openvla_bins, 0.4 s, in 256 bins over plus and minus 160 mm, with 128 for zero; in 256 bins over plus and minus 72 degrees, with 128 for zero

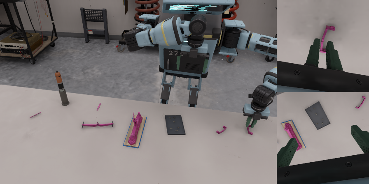R 250 -114 1006, 1 80 60, 97 15 -21, 110. L 598 176 1133, 1 80 60, 96 16 -22, 14. Base. Camera 861, 0 -80 -60

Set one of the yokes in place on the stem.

128 128 128 128 128 128 255 128 144 139 128 128 128 33 128 128 128
